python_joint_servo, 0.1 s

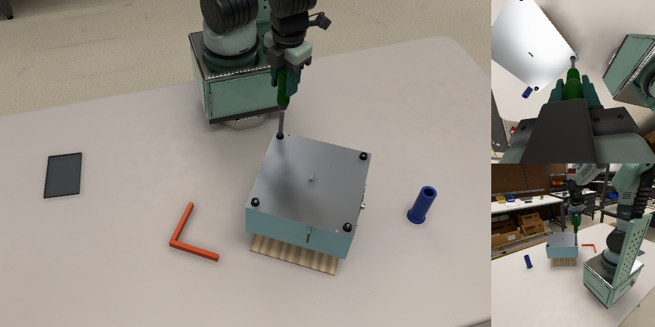R joints -19 -2 -11 126 0 55 71, 311 15 370, 0 0 -100, -89 -45 0, 34. Camera 1046 -285 1085, -60 17 -78, 27 96 0
arm.servo_j([-0.332, -0.032, -0.186, 2.207, -0.005, 0.961, 1.246])
arm.gripper.move(0.034)

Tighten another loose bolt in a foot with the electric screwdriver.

arm.servo_j([-0.331, -0.034, -0.186, 2.206, -0.004, 0.962, 1.245])
arm.gripper.move(0.000)
